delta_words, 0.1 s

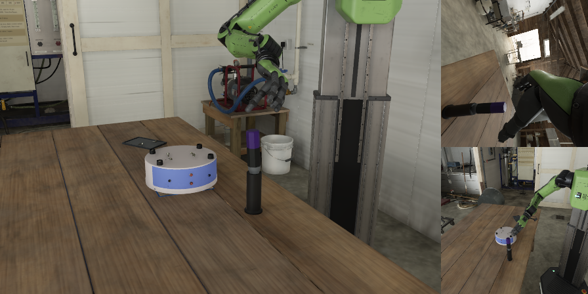R 106 243 1084, -47 72 -50, 52 -23 -82, 96, tips 15 -13 123, 21 104 125, 4 106 125, -12 107 122. Base. Camera 508, 0 31 95, 100 1 0

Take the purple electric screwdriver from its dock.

R right 15 down 17 tipnear 3 ccw 6 tipleft 5t500501500i500502499m500500500r500500500
